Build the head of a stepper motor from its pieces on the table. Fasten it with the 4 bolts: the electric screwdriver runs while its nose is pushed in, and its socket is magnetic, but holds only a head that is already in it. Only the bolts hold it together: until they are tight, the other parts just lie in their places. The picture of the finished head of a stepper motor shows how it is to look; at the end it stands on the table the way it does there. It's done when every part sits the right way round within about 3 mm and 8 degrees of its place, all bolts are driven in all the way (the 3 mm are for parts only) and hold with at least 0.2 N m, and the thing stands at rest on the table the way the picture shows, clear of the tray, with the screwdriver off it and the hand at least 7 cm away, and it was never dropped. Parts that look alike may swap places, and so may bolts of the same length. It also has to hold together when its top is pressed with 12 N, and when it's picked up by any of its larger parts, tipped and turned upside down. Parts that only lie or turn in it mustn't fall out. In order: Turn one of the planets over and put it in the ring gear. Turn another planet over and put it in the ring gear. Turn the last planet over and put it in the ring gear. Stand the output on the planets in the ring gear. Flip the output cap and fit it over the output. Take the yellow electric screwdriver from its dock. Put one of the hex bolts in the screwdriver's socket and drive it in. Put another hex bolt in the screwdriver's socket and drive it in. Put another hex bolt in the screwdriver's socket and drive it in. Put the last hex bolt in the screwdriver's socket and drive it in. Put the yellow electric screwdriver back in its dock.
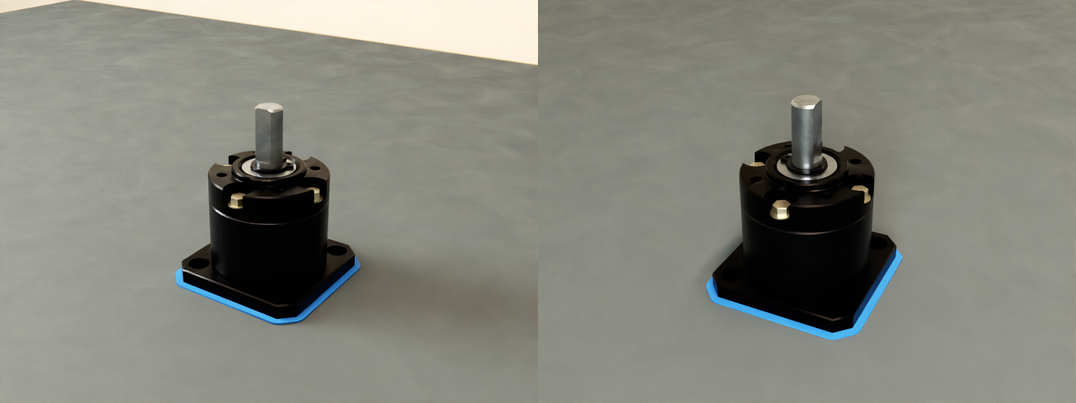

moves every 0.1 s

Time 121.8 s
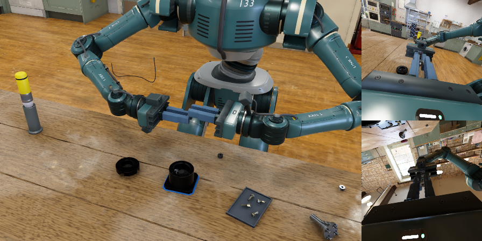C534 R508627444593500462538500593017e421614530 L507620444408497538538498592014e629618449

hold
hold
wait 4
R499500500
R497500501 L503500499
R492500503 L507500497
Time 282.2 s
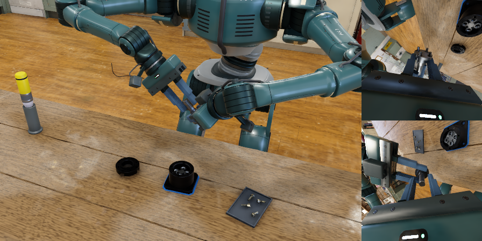C534 R508618445566571474434570526032e419575512 L511623445462561570435536433031e603583429

R500500500
R500500500500500500468
hold
hold
hold
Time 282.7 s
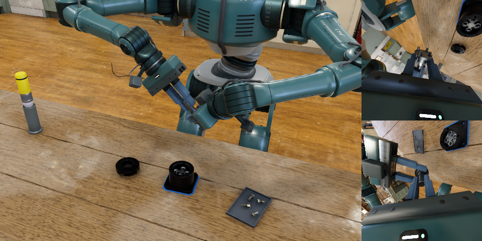C534 R508618445565571474434570527015e419575512 L511623445462561570435536433031e603583429

L500500500
hold
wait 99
L500500500500500500522
hold
hold
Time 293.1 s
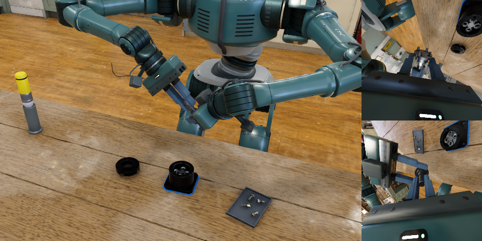C534 R508618445565571474434570526014e419575512 L511623445462561570435536433045e603583429

hold
hold
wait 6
L501498497
R500500500 L503495494
R500501499501502500500 L506490489
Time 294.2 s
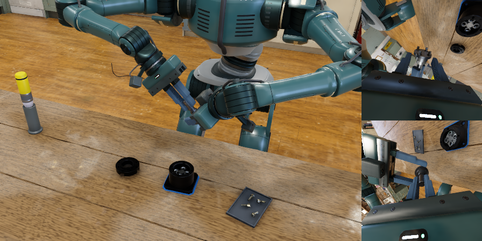C534 R508618445565571474434570527014e419575512 L511622443462561570435536433053e603583429

R499503498504504501500 L510488485
R499504497507506502500 L517489483
R498507495510509503500 L525491482
R498509494512512504500 L535496483
R498509494513514504500 L543503485
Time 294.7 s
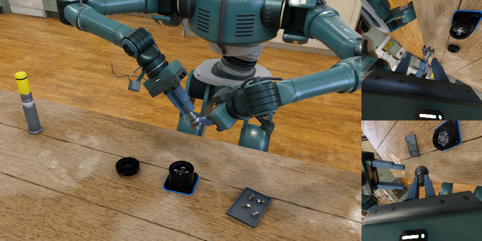C534 R507622443559577476436563544014e421572508 L522617435462561570435536433053e610580430

R498509494513514505500 L550508487
R498509493513515505500 L552510488
R498509494512515505500e511488486 L550509489
R498509494512515505500 L546507490
R498509494511515505500 L537505492
